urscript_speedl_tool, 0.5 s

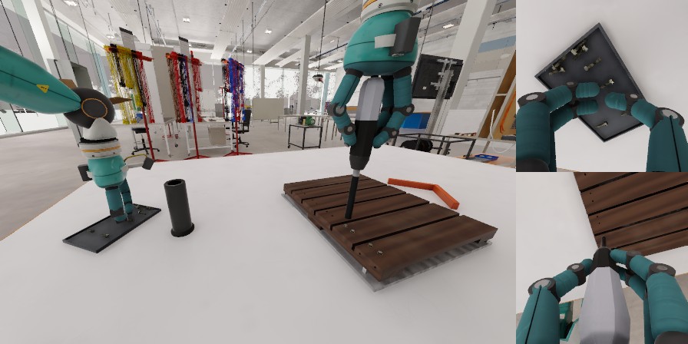R 163 40 273, 0 100 1, 100 0 8, 19, tips 0 -18 144, 12 18 146, -12 18 146. L -308 233 336, 0 100 0, 58 0 -82, 7, tips 0 12 129, 12 -11 131, -12 -11 131. Base. Head -4 20. Camera 247, 0 34 94, 100 0 0

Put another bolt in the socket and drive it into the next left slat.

speedl(in_tool([0.000, 0.000, -0.027, 0.00, 0.00, 0.00]), a=5) # right
rq_move(247) # right
set_thumb([0.000, 0.000, 0.000]) # right
set_index([0.000, 0.000, 0.000]) # right
set_middle([0.000, 0.000, 0.000]) # right
speedl(in_tool([0.000, 0.000, 0.022, 0.00, 0.00, 0.00]), a=5) # left
rq_move(242) # left
set_thumb([0.000, 0.000, 0.000]) # left
set_index([0.000, 0.000, 0.000]) # left
set_middle([0.000, 0.000, 0.000]) # left
set_base([0.000, 0.000, 0.000])
set_head([0.00, 0.00])
